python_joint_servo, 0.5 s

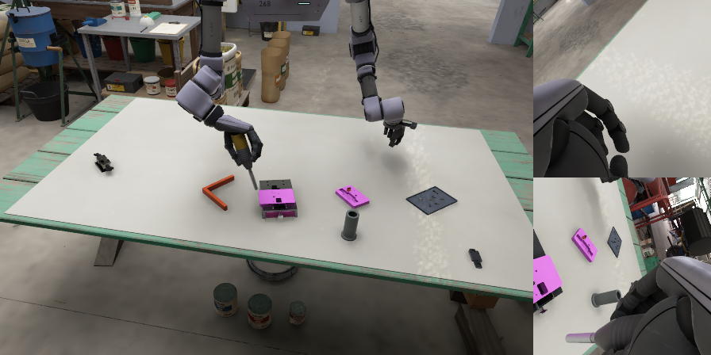R joints 2 4 116 53 -96 -98, 438 -140 237, 46 22 -86, -27 96 10, 26, tips 16 25 124, 22 67 126, 5 66 125, -12 59 122, -31 61 109. L joints -34 18 102 -2 -99 151, 91 452 58, 0 0 -100, 81 -58 0, 0, tips 13 -39 108, 22 -55 109, 5 -43 74, -11 -40 66, -27 -38 59. Torso joints 605. Base. Camera 1363 -162 827, -81 7 -58, 8 100 1
right.servo_j([0.032, 0.067, 2.030, 0.917, -1.668, -1.706])
right.gripper.move(0.026)
right.move_thumb(0.016, 0.025, 0.124)
right.move_index(0.022, 0.067, 0.126)
right.move_middle(0.005, 0.066, 0.125)
right.move_ring(-0.012, 0.059, 0.122)
right.move_little(-0.031, 0.061, 0.109)
left.servo_j([-0.595, 0.321, 1.780, -0.038, -1.734, 2.631])
left.gripper.move(0.000)
left.move_thumb(0.013, -0.039, 0.108)
left.move_index(0.022, -0.055, 0.109)
left.move_middle(0.005, -0.043, 0.074)
left.move_ring(-0.011, -0.040, 0.066)
left.move_little(-0.027, -0.038, 0.059)
torso.move(0.605)
base.move(0.000, 0.000, 0.000)

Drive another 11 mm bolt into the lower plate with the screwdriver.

right.servo_j([0.033, 0.068, 2.032, 0.918, -1.669, -1.704])
right.gripper.move(0.011)
right.move_thumb(0.021, 0.064, 0.108)
right.move_index(0.020, 0.041, 0.115)
right.move_middle(0.005, 0.053, 0.120)
right.move_little(-0.032, 0.062, 0.109)
left.servo_j([-0.270, 0.265, 1.568, -0.101, -1.831, 2.531])
left.gripper.move(0.001)
left.move_thumb(0.015, -0.034, 0.109)
left.move_index(0.022, -0.058, 0.109)
